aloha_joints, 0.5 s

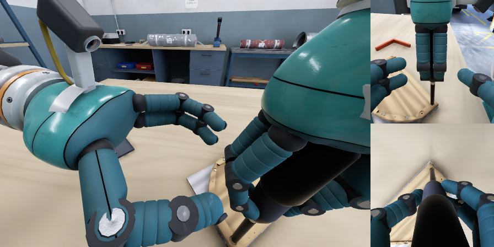R joints 82 45 -73 131 85 -85 13, 268 -56 158, -6 5 -100, 1 100 5, 18, tips 0 -17 144, 12 19 146, -12 17 146. L joints 9 29 -16 132 89 -66 43, 270 9 205, 0 -97 -25, -100 0 0, 62, tips 0 40 139, 12 -39 140, -12 -39 140. Torso joints 485. Base. Head 12 36. Camera 194 18 297, 79 16 -59, 20 -98 0
[0.164, 0.514, -0.286, 2.306, 1.559, -1.159, 0.743, 0.49, 0.000, 0.040, 0.139, 0.012, -0.039, 0.140, -0.012, -0.039, 0.140, 1.426, 0.778, -1.282, 2.292, 1.479, -1.491, 0.229, 0.14, 0.000, -0.017, 0.144, 0.012, 0.019, 0.146, -0.012, 0.017, 0.146, 0.485, 0.000, 0.000, 0.000, 0.205, 0.629]

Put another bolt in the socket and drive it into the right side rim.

[0.164, 0.514, -0.286, 2.306, 1.559, -1.159, 0.743, 0.49, 0.000, 0.040, 0.139, 0.012, -0.039, 0.140, -0.012, -0.039, 0.140, 1.421, 0.779, -1.285, 2.292, 1.474, -1.489, 0.226, 0.03, 0.000, 0.012, 0.128, 0.012, -0.007, 0.134, -0.012, -0.004, 0.136, 0.485, 0.000, 0.000, 0.000, 0.204, 0.629]
